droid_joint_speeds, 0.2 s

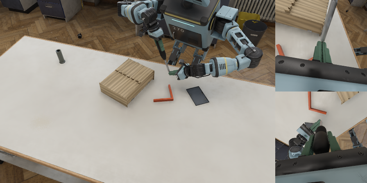R joints 136 20 -79 89 111 -83 100, 508 14 301, 0 42 -91, -47 -80 -37, 36. L joints 118 53 -96 105 133 -43 119, 507 103 135, 0 -83 -56, -100 0 1, 1. Torso joints 342. Base. Camera 1453 501 1107, -54 -38 -75, -56 83 -2

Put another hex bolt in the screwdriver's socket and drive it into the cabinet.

[-0.11, 0.02, 0.01, 0.06, -0.06, 0.03, -0.44, 1.00, -0.09, -0.02, -0.02, -0.04, 0.00, 0.03, -0.07, 1.00, 0.033, 0.000, 0.000, 0.00]
